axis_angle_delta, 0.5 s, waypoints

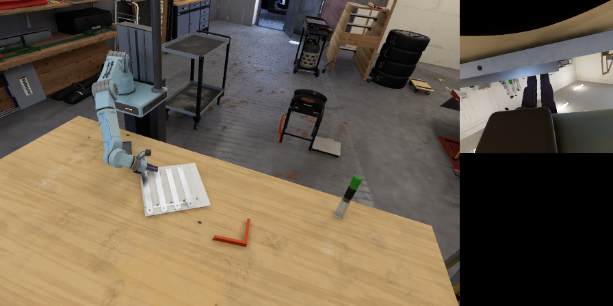R 508 499 796, -54 68 -49, -78 -62 0, 6. Base. Camera 1413 1076 1691, -79 -19 -58, -32 94 12

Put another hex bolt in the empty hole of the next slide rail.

position: -0.1 -0.1 -1.3; rotation: 0.54 -0.58 -0.61 0.1; gripper: 0.0
